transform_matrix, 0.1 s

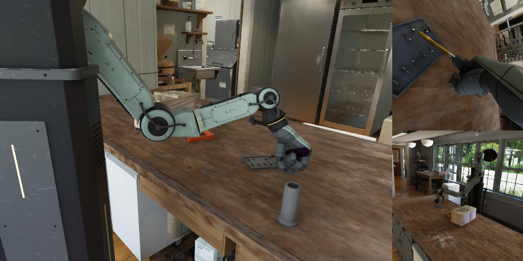R 116 -640 20, -41 13 -90, 14 -97 -20, 0, tips 44 75 124, 27 48 79, 7 48 79, -13 43 73. Base. Camera -622 -312 425, 95 -3 -32, -3 -100 2
matrix: 0.903 0.135 -0.408 0.116 0.204 -0.970 0.129 -0.640 -0.379 -0.200 -0.904 0.020; gripper: 0.000; thumb: 0.044 0.075 0.124; index: 0.027 0.048 0.079; middle: 0.007 0.048 0.079; ring: -0.013 0.043 0.073
base: 0.000 0.000 0.000

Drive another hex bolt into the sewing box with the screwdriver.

matrix: 0.902 0.125 -0.413 0.110 0.213 -0.961 0.175 -0.618 -0.375 -0.246 -0.894 0.029; thumb: 0.043 0.079 0.122; index: 0.028 0.056 0.069; middle: 0.007 0.055 0.070; ring: -0.014 0.051 0.066
